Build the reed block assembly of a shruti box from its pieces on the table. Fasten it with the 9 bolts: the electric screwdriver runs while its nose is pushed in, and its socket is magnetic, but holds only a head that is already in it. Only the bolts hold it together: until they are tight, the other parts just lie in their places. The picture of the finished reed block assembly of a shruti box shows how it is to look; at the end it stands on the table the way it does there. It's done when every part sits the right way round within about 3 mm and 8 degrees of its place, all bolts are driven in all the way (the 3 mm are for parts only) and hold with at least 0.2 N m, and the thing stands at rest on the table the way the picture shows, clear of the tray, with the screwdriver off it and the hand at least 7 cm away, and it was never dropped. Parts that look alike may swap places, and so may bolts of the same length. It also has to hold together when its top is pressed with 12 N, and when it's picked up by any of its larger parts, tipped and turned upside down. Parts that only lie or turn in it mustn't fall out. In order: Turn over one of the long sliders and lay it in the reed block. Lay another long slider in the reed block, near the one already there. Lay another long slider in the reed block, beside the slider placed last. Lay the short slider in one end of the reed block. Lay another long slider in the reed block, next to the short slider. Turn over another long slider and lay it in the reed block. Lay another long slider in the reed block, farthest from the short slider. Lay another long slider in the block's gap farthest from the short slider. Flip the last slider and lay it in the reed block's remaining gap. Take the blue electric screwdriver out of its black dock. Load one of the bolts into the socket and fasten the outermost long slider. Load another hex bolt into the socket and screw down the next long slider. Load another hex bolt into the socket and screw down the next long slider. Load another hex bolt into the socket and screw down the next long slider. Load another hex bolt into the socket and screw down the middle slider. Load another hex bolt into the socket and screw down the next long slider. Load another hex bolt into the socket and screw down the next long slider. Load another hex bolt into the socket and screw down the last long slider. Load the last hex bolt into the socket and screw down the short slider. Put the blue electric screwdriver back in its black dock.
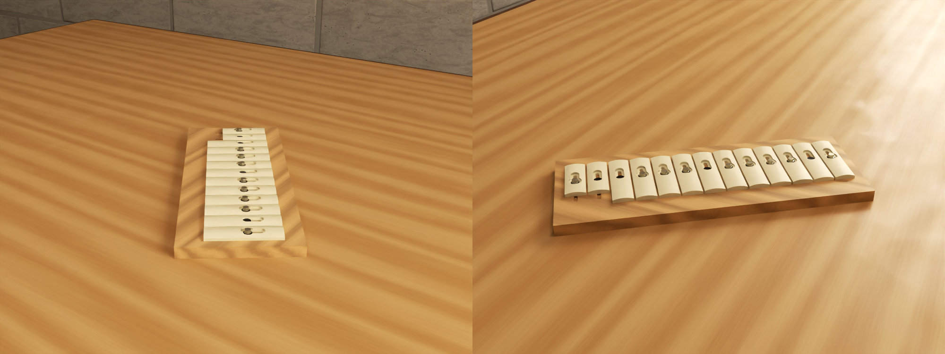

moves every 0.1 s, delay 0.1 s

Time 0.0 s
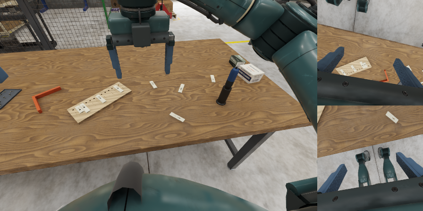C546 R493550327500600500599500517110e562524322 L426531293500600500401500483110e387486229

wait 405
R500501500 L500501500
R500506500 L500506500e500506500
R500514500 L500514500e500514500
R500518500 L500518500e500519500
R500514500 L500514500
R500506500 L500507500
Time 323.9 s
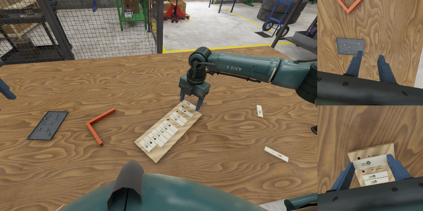C546 R536610359500600500573500431072e595546313 L403563313501600500482500402034e371535250

R501510500
R501513500
R501514500
R500512500
R500508499
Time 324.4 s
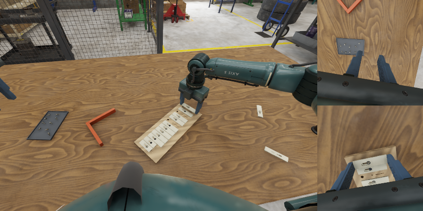C546 R537617359501600500573500431072e595548313 L403563313501600500482500402034e371535250

R500505499
R500504499
R499503499
R498503498
hold
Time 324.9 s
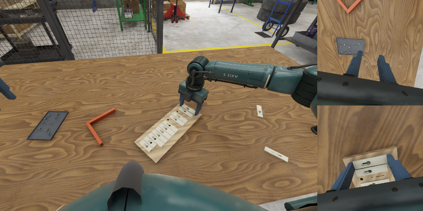C546 R536618358501600500573500431072e595549313 L403563313501600500482500402034e371535250

R498503499
R498502501
R498502502
R498501502
hold
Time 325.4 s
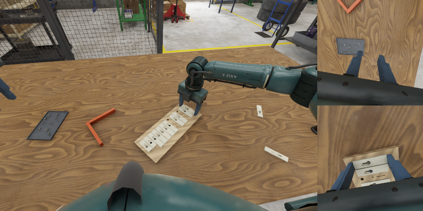C546 R536618359501600500573500431072e594549313 L403563313500600500482500402034e371535250

hold
hold
hold
hold
hold
hold
hold
hold
hold
hold
hold
hold
hold
hold
hold
hold
hold
hold
hold
hold
hold
hold
hold
hold
hold
hold
hold
hold
hold
hold
R499501501
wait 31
R499501501500500500514
R499501501500500500510
hold
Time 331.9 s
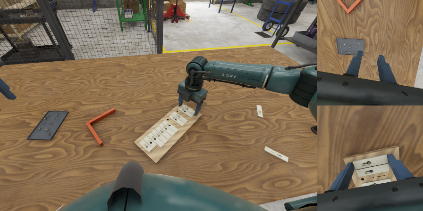C546 R536618359501600500573500431084e594549313 L403563313501600500482500402034e371535250

hold
R500498500
R500492500
R506483500500502500504
R522476499501508500500
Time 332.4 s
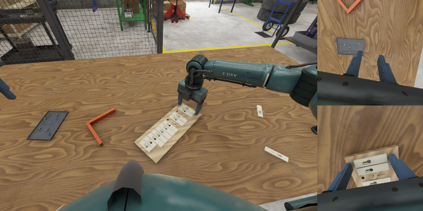C546 R537615359501600500572500431082e595548313 L403563313501600500482500402034e371535250

R538475499501514500500
R549483499500519500500
R554491499500522500500
R557496499501523500500
R557498499501523500500
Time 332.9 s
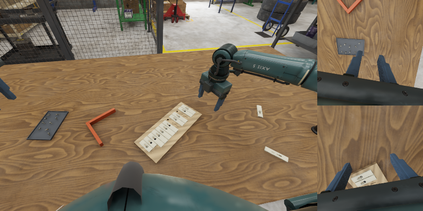C546 R562607359501600502544501410086e611544302 L403563313501600500482500402034e371535250

R556499500501523500500
R556500500500523500500
R557500500500522500500
R558500500501522500500
R556502500501523500500
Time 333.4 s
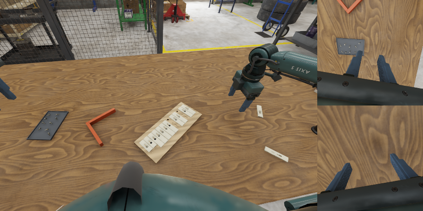C546 R592607359501600502504502400086e622543289 L403563313501600500482500402034e371535250

R555504500501523500500
R555505500501522500500e508496487
R549505500501520500500
R533504500501514500500
R516503500501507500500
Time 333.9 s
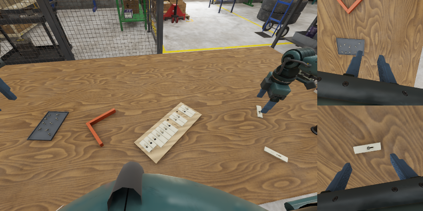C546 R618609359501600503467504406086e626542283 L403563313501600500482500402034e371535250

R506501500
hold
hold
hold
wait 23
R500502500
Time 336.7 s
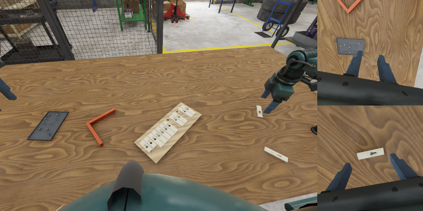C546 R619610359501600504466504406086e626542283 L403563313501600500482500402034e371535250

R501507500
R501513500
R501517501
R501518501
R500516500
